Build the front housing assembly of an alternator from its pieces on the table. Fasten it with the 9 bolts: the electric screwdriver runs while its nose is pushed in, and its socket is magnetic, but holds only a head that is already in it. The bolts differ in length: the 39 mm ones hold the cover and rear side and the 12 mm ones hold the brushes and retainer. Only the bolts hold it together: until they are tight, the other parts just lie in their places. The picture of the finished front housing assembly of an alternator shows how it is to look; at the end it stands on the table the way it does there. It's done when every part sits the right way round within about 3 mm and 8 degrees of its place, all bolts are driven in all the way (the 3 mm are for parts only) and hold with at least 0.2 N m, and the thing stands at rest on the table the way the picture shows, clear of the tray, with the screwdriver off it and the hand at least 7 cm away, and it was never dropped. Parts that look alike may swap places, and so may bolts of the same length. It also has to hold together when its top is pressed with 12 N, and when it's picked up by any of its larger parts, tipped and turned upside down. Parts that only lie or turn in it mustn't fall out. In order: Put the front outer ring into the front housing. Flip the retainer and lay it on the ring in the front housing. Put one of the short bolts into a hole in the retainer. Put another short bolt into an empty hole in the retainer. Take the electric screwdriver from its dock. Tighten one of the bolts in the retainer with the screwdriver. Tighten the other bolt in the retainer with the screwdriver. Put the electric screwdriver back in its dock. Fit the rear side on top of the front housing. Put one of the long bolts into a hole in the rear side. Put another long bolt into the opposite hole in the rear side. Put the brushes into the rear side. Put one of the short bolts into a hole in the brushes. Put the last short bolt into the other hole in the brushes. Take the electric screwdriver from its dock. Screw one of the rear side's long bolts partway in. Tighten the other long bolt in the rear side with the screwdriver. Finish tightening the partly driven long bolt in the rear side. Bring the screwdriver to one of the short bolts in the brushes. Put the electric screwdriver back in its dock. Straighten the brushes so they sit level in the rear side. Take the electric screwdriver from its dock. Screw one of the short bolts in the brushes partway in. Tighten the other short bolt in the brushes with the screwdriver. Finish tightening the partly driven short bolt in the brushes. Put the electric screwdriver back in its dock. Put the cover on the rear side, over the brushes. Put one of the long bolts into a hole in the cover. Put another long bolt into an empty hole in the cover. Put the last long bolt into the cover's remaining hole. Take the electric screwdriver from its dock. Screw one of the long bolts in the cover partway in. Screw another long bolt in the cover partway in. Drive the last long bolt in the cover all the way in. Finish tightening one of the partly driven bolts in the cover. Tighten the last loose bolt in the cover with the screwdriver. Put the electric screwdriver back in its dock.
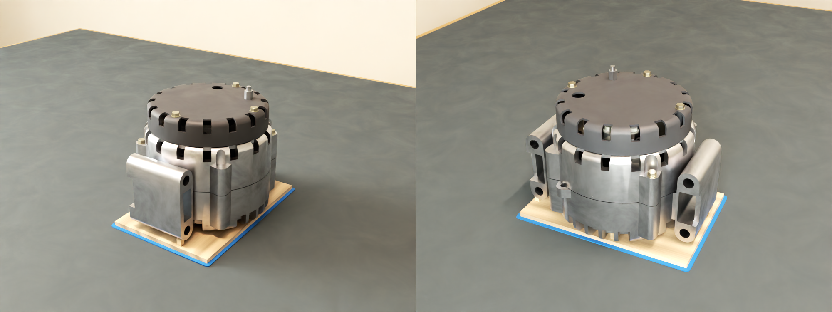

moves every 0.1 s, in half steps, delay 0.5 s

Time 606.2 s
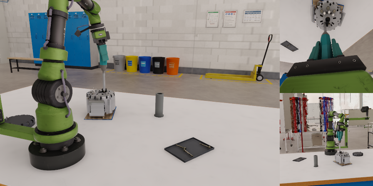C516 R461531505520598507466501594036e443468424

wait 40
R500500502
hold
R500502500
hold
R498504500
hold
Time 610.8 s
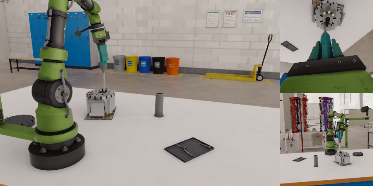C516 R461531505520598507466501594036e443468424

R500504502
R500504502
hold
hold
hold
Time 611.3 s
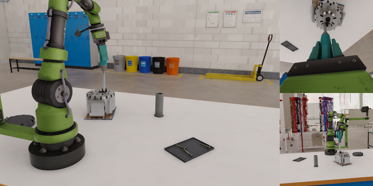C516 R461531505521598506466501594036e443468424

hold
hold
hold
hold
hold
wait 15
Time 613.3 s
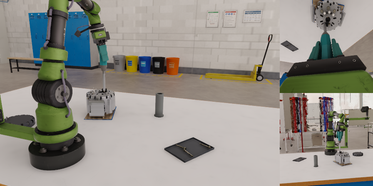C516 R461531505520598506466501594036e443468425

hold
hold
hold
hold
hold
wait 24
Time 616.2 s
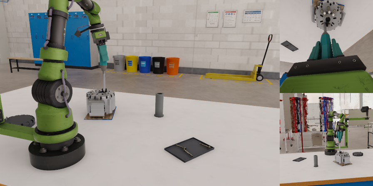C516 R461531505520598506466501594036e443468425

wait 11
R500502500
R500500500
R500500500
R500500502
hold
R500498502
hold
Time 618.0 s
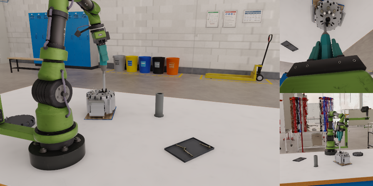C516 R461531505520598506466501594036e443468425

R500498502
hold
hold
hold
hold
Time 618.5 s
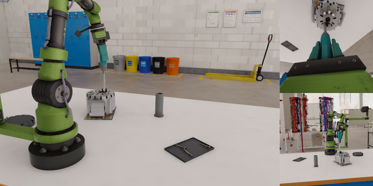C516 R461531505520598506466501594036e443468425

hold
hold
hold
hold
hold
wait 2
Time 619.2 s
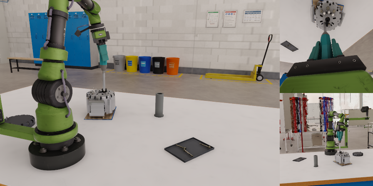C516 R461530505520598506466501594036e443468425

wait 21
R500500502
hold
hold
R500502502
hold
hold
hold
hold
hold
hold
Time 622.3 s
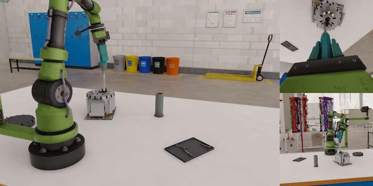C516 R461530506520598506466501594036e443468425

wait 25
R502500500
hold
R500498500
hold
R500496500
R500496500
R500494500
hold
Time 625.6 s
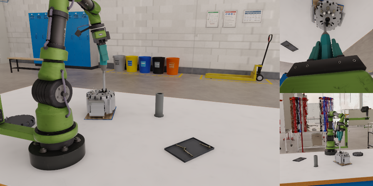C516 R461531506520598506466501594036e443468425

hold
hold
hold
hold
hold
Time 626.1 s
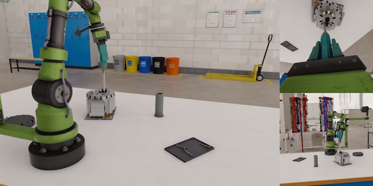C516 R461530506520598507466500594036e443468425

hold
hold
hold
hold
hold
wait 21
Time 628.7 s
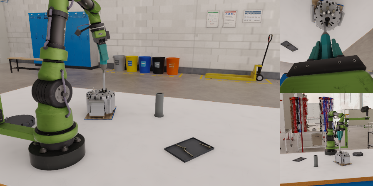C516 R461530506520598507466500594036e443468425

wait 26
R502496498
R505494497
R509494496
R513496497
R513498497
hold
hold
hold
hold
hold
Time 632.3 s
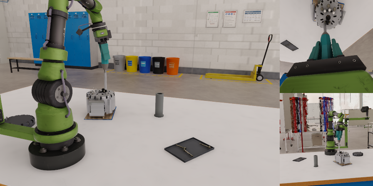C516 R463529505520598507466500594036e443467424

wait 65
R496498501
R492500500
R489500502
R487500501
R490500500
R494500501
hold
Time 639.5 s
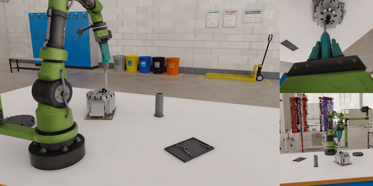C516 R463529505520598507466500594036e443467424

hold
hold
hold
hold
hold
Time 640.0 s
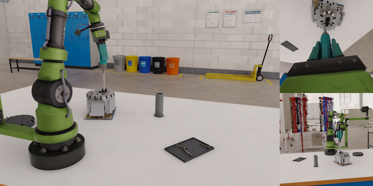C516 R461530505520598507466500594036e443467424

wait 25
R500500500
R500502500
hold
R500502500
hold
R498502498
hold
R500502500
R500504500
hold
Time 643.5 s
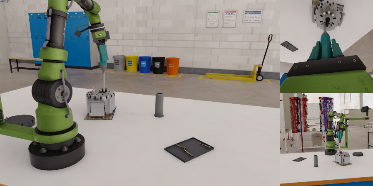C516 R461531505520598507466500594036e443467424

hold
hold
hold
hold
hold
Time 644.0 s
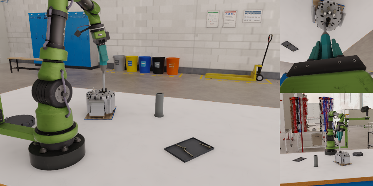C516 R461531505520598506466501594036e443467424

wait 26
R500500500
hold
R500498502
hold
R499498504
R501498504
hold
hold
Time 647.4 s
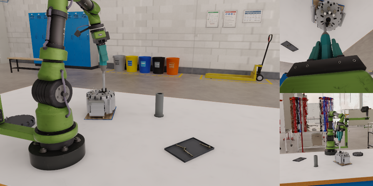C516 R461531505520598506466501594036e443467424

R500500502
R499500504
hold
hold
hold
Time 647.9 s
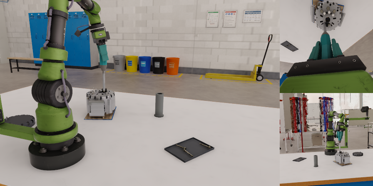C516 R461531505520598506466501594036e443468425

hold
hold
hold
hold
hold
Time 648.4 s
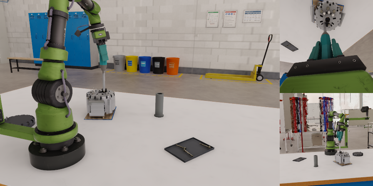C516 R461531506520598506466501594036e443468425

hold
hold
hold
hold
hold
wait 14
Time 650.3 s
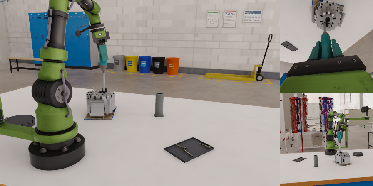C516 R461531506520598506466501594036e443468425

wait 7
R500498502
R500496500
hold
R502496500502500500500
R500496502
hold
hold
hold
hold
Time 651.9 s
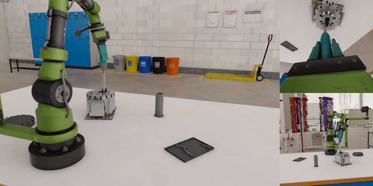C516 R461530506520598507466500594036e443468425

hold
hold
hold
hold
hold
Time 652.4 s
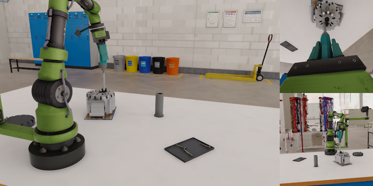C516 R461530506520598507466500594036e443468425

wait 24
R500500500
hold
R500502500
hold
R500500500
R502500498
hold
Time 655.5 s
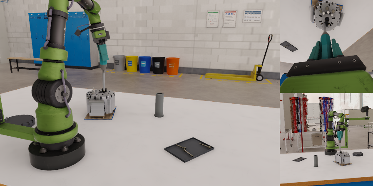C516 R461530506520598507466500594036e443468425

R500500498
R500500498
hold
R502500498
hold
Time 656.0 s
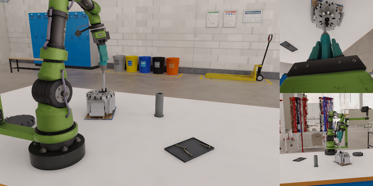C516 R461531506519598507466500594036e443468425

hold
R500500498
hold
hold
hold
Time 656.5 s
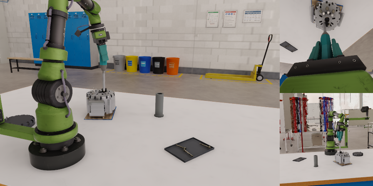C516 R461531506519598508466499594036e443468424

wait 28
R502500498
hold
R500498498
hold
hold
hold
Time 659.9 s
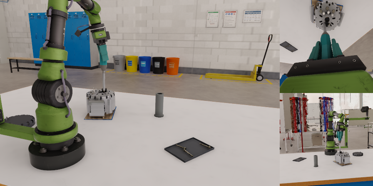C516 R461531506519598508466499594036e443467424

hold
hold
hold
hold
hold
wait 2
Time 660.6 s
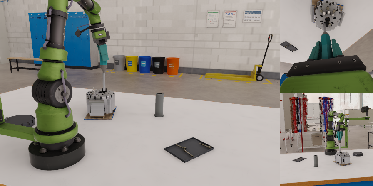C516 R461530505520598507466500594036e443467424

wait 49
R500494500
R500484502
R498480508
R498486518
R495492530
R493496539
R493502537
R496506528
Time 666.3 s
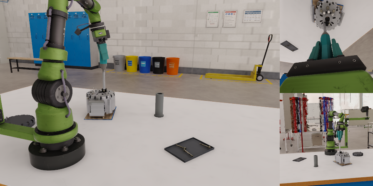C516 R461528506520598507466500594036e443467424

R498510516
R501512506
R500512500
R500506498
R501502496
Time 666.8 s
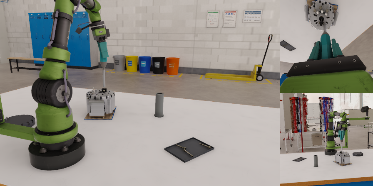C516 R460528514520598507466500594036e445470432

hold
hold
hold
hold
hold
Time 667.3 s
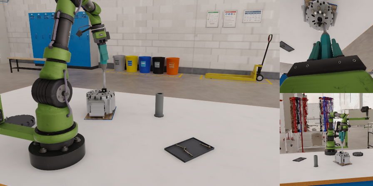C516 R460531515520598507466500594036e446471434

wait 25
R502498500
R502498498
R502498498
R502496498
R501496496
hold
hold
R500500498
hold
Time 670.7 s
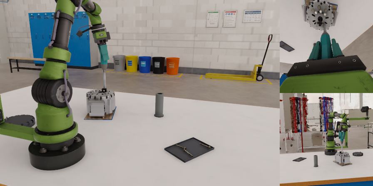C516 R460531515520598507466500594036e446470433

hold
hold
hold
hold
hold
hold
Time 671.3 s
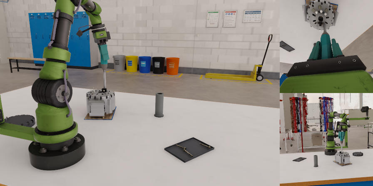C516 R461531514520598508466500594036e446470432

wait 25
R500498502
R501500504
R501502504
hold
R500500500
R500500500
R500500498
hold
R498498498
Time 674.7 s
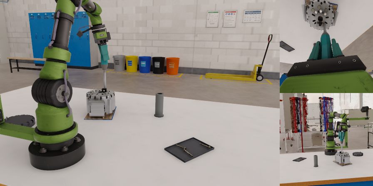C516 R461531515520598507466500594036e446470433

hold
R498500498
R501500496
hold
hold
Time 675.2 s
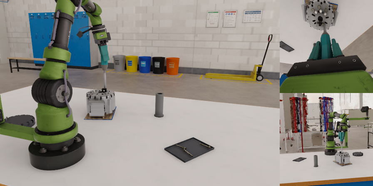C516 R461532515520598508466500594036e446470433

R500500498
hold
hold
hold
hold
